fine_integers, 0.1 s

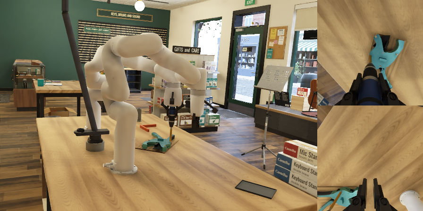R 431 -331 961, 1 0 -100, -70 -71 0, 14. L 421 -89 969, 1 -1 -100, -87 50 -1, 35. Camera -349 -1552 1293, 42 89 -17, 91 -41 6
43098,-33132,96128,29065,-11920,115,1350,42052,-8923,96897,15697,-27201,223,3465

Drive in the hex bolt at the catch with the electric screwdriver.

43103,-33127,96132,29066,-11920,114,1350,42055,-8897,96326,15688,-27214,213,2039
